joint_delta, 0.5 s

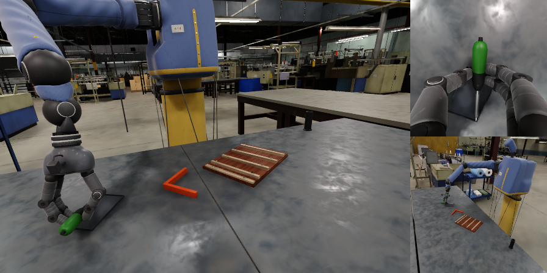R joints 82 51 -113 81 -51 -11 -142, 848 -497 48, 21 -6 -98, -13 -99 3, 23, tips 0 -23 176, 15 22 177, -15 23 177. Torso joints 843. Base. Camera 1343 -292 374, -91 27 -31, 30 95 -6

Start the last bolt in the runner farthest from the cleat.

R523504516527466495537485t500524490i500481493m500481493
